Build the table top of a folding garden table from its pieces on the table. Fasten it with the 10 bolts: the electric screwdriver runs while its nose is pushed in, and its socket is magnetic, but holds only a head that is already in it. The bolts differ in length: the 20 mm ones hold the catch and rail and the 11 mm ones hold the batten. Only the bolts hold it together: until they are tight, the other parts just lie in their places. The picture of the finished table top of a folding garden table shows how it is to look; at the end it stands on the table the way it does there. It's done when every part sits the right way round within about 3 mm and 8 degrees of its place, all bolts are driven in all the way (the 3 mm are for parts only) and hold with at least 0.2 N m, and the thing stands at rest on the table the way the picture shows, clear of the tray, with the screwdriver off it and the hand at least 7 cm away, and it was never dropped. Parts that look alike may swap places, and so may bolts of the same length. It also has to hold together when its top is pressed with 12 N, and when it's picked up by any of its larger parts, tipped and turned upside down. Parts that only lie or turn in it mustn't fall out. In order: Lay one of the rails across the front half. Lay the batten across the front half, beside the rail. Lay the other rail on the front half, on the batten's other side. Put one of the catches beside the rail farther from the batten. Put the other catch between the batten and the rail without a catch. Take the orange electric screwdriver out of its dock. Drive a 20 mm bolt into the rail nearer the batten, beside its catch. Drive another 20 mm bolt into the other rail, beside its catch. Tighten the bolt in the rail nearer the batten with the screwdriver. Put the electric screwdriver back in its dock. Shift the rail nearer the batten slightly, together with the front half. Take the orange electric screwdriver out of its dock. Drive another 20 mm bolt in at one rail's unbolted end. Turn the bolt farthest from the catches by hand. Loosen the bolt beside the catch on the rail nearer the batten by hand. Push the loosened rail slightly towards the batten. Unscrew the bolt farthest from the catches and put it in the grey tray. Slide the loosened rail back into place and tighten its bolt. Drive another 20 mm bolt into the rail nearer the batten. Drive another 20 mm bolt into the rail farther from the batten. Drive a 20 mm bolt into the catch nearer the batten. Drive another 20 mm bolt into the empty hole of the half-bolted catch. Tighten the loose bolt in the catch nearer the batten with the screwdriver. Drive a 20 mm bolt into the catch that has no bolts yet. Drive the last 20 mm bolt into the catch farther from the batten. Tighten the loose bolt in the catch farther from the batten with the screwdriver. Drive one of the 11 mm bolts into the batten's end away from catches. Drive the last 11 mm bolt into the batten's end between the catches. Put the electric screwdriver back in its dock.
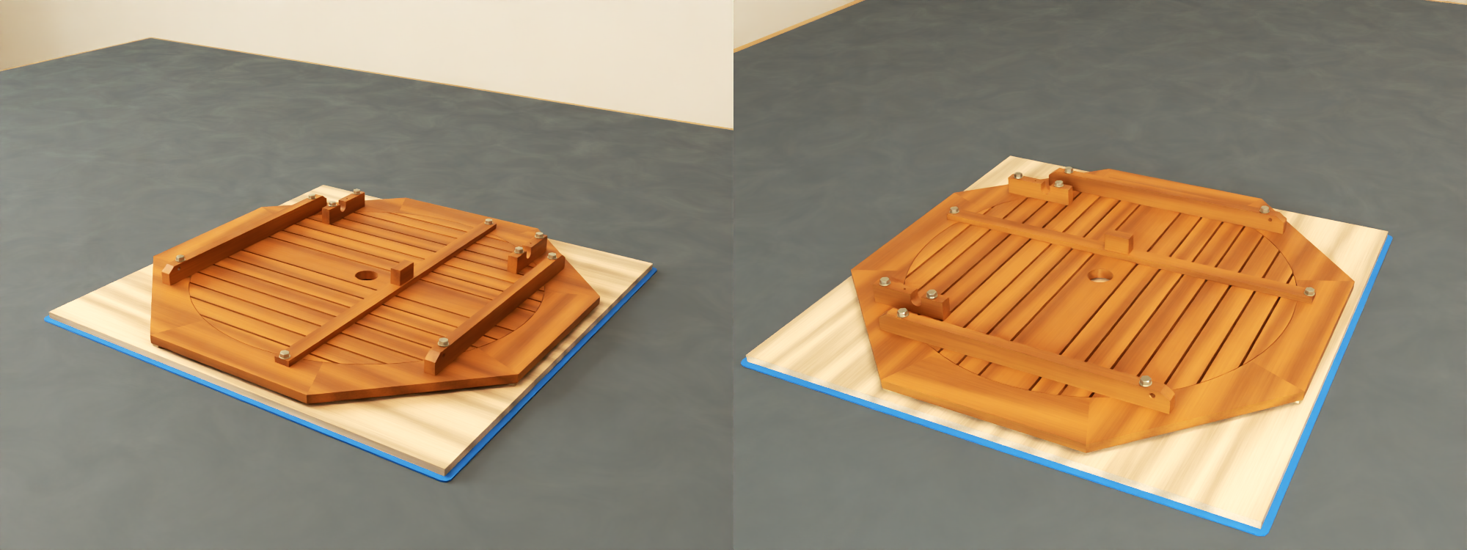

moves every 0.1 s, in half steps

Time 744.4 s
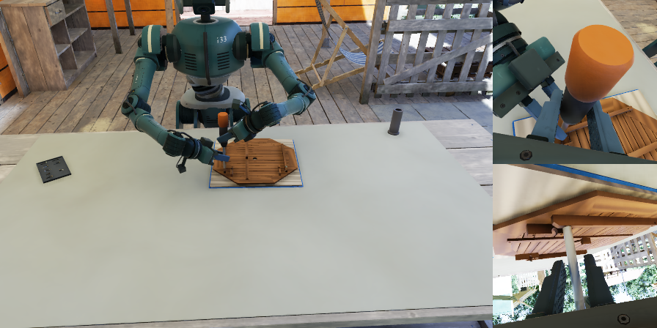C535 R480685532571554546445500584022e397653565 L477664530428558537545499589029e550649576

R500500496500536500500
R502500496500536500500
R500500498500536500500
R500500498500536500500
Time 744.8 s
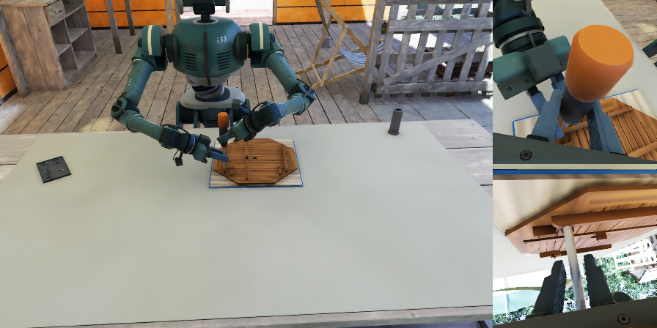C535 R480685531580554525470500595022e385659570 L477664530428558537545499589029e550649576

R500500496500536498500
R500502496500536498500
R500502498500536500500
R500500498500534500500
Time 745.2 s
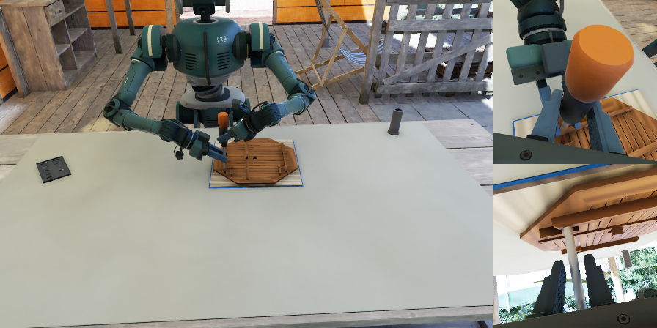C535 R480685531584554502497501600022e376661575 L477664530428558537545499589029e550649576

R500500496500534500500
R500502496502536500500
R500500498502536500500
R498500498500536500500
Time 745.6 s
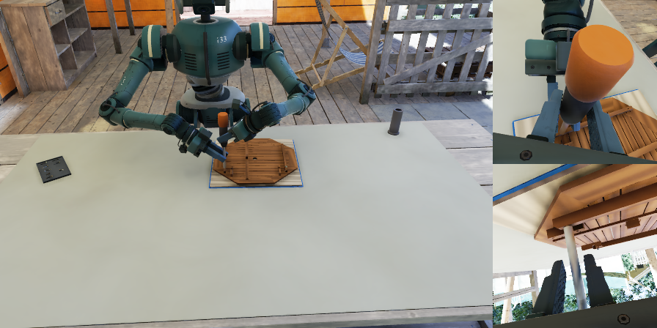C535 R481685530582554480524500597022e371662578 L477664530428558537545499589029e550649576

R500500498500536500500
R500502498500536500500
R500500496500532500500
R498500496500518500500
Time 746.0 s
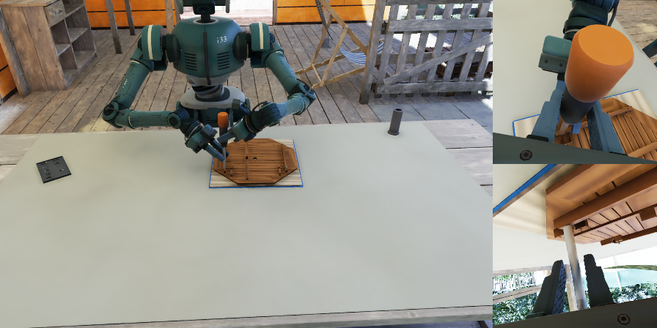C535 R481685530575553461546500589022e371667582 L477664530428558537545499589029e550649576

hold
hold
hold
Re509518512
hold
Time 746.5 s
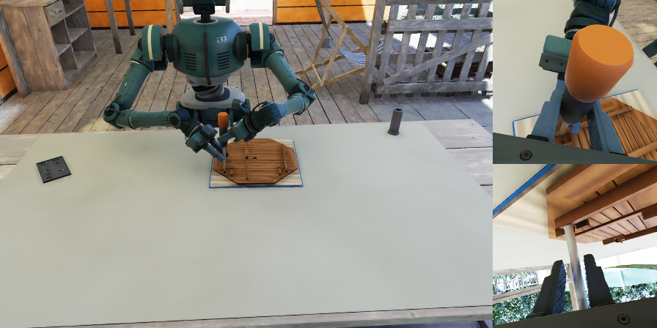C535 R480685529575553460547501588022e372669583 L477664530428558537545499589029e550649576

hold
hold
hold
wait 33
R502502500
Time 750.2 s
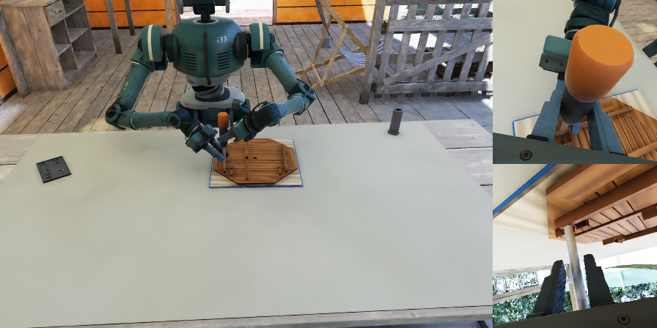C535 R480685529575553460547501588022e373670584 L477664530428558537545499589029e550649576

R504502500
hold
R500500500500500500478
hold
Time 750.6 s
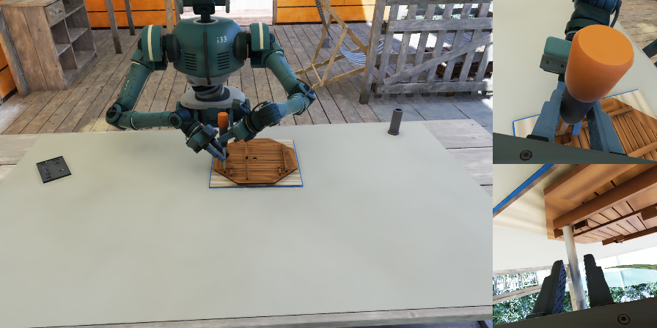C535 R481685530575553460547501588022e373670584 L477664530428558537545499589029e550649576

hold
hold
L502504496498500498500
hold
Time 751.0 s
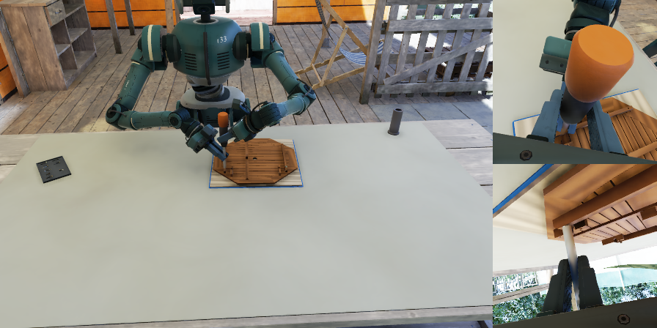C535 R481685530575553461547500588009e373670584 L477664530428558537545499589029e550649576

hold
hold
hold
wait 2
Re513522517
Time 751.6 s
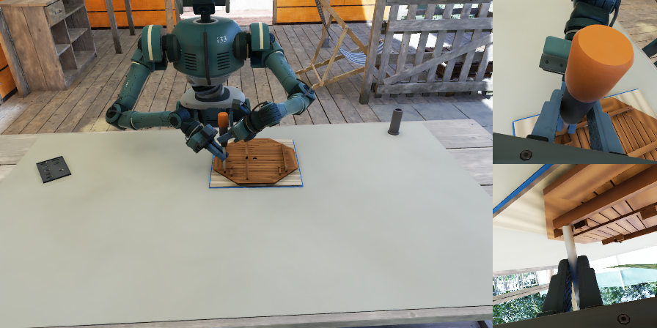C535 R481685530575553461547500588009e373670584 L477664530428558537545499589029e550649576

hold
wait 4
R500502498
hold
R500502500498496500500 L502502496498494498500
